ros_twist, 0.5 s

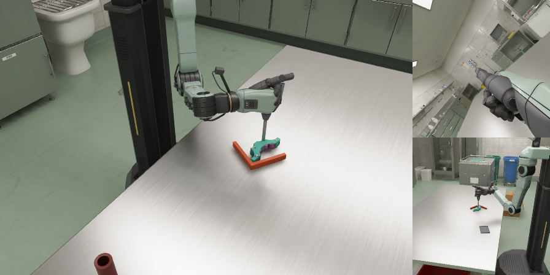R 498 -145 976, 27 96 -3, 96 -26 3, 0, tips 80 114 95, 30 41 75, 7 38 74, -15 40 80. Base. Camera 694 -1130 1542, -33 71 -63, 91 41 -1

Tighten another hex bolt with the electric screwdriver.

twist: {linear: {x: 0.023, y: -0.011, z: 0.019}, angular: {x: 0.00, y: 0.00, z: -0.14}}
gripper: {position: 0.000}
thumb: {thumb_x: 0.000, thumb_y: 0.000, thumb_z: 0.000}
index: {index_x: 0.000, index_y: 0.000, index_z: 0.000}
middle: {middle_x: 0.000, middle_y: 0.000, middle_z: 0.000}
ring: {ring_x: 0.000, ring_y: 0.000, ring_z: 0.000}
cmd_vel: {linear: {x: 0.000, y: 0.000}, angular: {z: 0.000}}
